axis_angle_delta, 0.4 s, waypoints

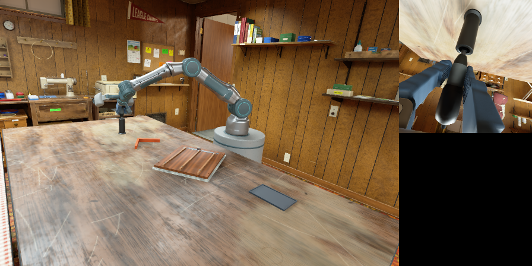R 639 -474 907, -10 -76 -64, 99 -13 0, 30. Base. Camera 1184 916 1213, -64 -72 -28, -76 65 7

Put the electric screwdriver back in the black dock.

position: 0.0 0.0 -1.0; rotation: 0.42 0.87 0.26 0.1; gripper: 2.1
